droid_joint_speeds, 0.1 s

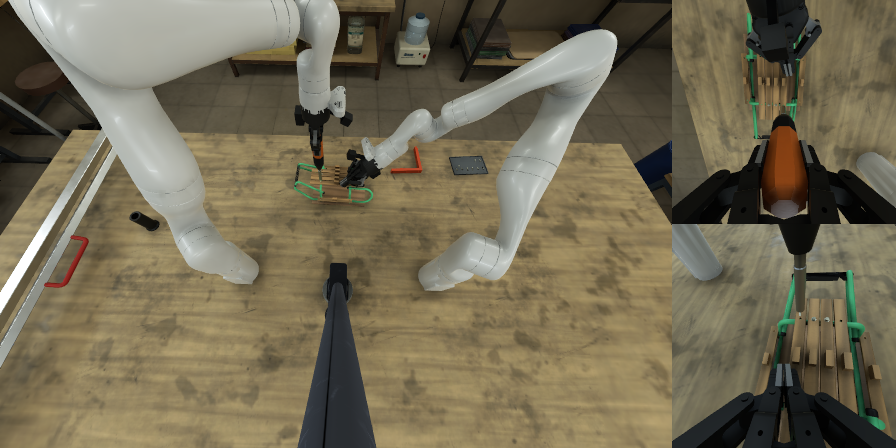R joints -22 57 -55 116 -6 21 84, 386 -19 99, -17 70 -69, 98 13 -12, 1. L joints 48 18 13 91 -3 73 55, 395 76 278, 0 4 -100, -100 0 0, 33. Camera -101 2 803, 41 1 -91, 3 -100 0

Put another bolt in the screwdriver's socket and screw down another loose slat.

[0.00, 0.00, 0.00, 0.00, 0.00, 0.00, 0.00, 0.93, 0.00, 0.02, -0.01, 0.02, 0.00, -0.05, 0.00, 0.73]
